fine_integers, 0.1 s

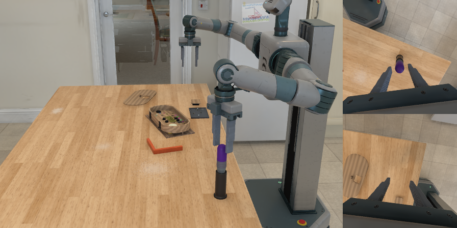R 452 -474 942, 0 0 -100, -100 0 0, 70. L 432 702 960, 0 0 -100, -49 87 0, 58. Base. Camera 646 1947 1562, -3 -93 -36, -100 4 -1
45236,-47415,94212,-22164,22169,-5,6964,43182,70219,95952,8031,-30364,-38,5785,0,0,0

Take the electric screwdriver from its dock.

45251,-47404,94208,-22162,22167,-1,6964,43203,70100,91748,8028,-30384,-16,6646,-6,-2,-3
